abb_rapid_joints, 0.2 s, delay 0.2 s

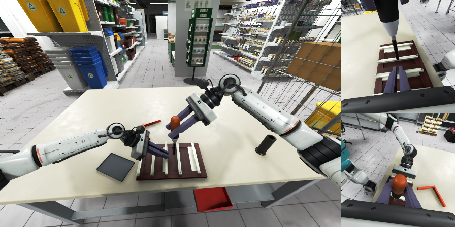R joints 64 36 -52 93 -72 79 -50, 465 -29 212, -13 75 -64, 99 17 -1, 35. L joints 66 37 -86 89 -69 46 -59, 472 -5 38, -3 -74 -67, -100 3 0, 8. Torso joints 317. Base. Head -4 38. Camera 156 -6 538, 79 -6 -62, -7 -100 0
T_ROB_R: MoveAbsJ [63.9,36.3,-52.3,92.7,-71.8,79.3,-50.1], vmax, fine, tool0;
T_ROB_R: g_MoveTo 35.4;
T_ROB_L: MoveAbsJ [65.8,36.7,-86.4,88.7,-68.8,45.6,-58.9], vmax, fine, tool0;
T_ROB_L: g_MoveTo 8.0;
Set_torso [316.6];
Set_base [0.0,0.0,0.0];
Set_head [-4.1,38.0];

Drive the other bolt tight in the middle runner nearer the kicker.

T_ROB_R: MoveAbsJ [70.9,23.5,-54.6,70.1,-73.7,82.6,-58.3], vmax, fine, tool0;
T_ROB_R: g_MoveTo 25.7;
T_ROB_L: MoveAbsJ [65.9,36.5,-86.5,88.6,-68.9,45.7,-58.8], vmax, fine, tool0;
T_ROB_L: g_MoveTo 9.0;
Set_base [0.0,-0.1,0.0];
